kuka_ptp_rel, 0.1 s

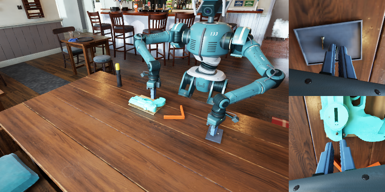R joints 90 34 -106 92 -92 73 138, 491 -152 880, 2 0 -100, -98 -19 -2, 13. L joints 61 43 -81 82 -110 77 -63, 495 252 782, 0 0 -100, 97 -23 0, 8. Torso joints 407. Base. Camera 1279 373 1443, -69 -52 -51, -59 80 -3

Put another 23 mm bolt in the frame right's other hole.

L: PTP_REL {A1 -0.12, A2 -0.02, A3 -0.05, A4 -0.02, A5 -0.08, A6 -0.14, A7 0.04}
L: GRIP(9.0)
